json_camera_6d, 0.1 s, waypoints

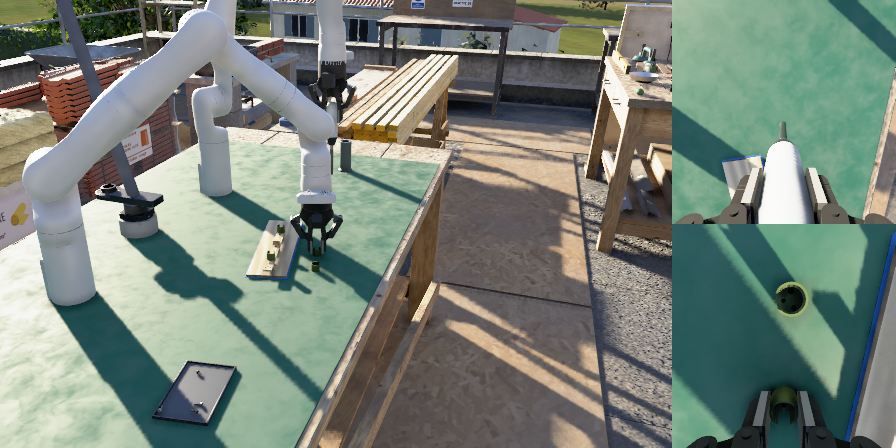R -48 50 1484, -1 91 42, -100 1 -4, 19. L -11 -306 1639, 0 91 42, 97 10 -20, 32. Camera 702, 1 -91 -42
{"right": {"position": [-0.048, 0.050, 1.484], "rotation": [0.042, 0.420, -0.906, -0.999, 0.012, -0.041], "gripper": 0.019}, "left": {"position": [-0.011, -0.306, 1.639], "rotation": [0.222, -0.412, 0.884, 0.975, 0.098, -0.199], "gripper": 0.032}}

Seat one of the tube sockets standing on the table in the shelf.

{"right": {"position": [-0.048, 0.044, 1.482], "rotation": [0.043, 0.420, -0.906, -0.999, 0.013, -0.041], "gripper": 0.000}, "left": {"position": [-0.011, -0.307, 1.639], "rotation": [0.222, -0.412, 0.884, 0.975, 0.098, -0.199], "gripper": 0.000}}
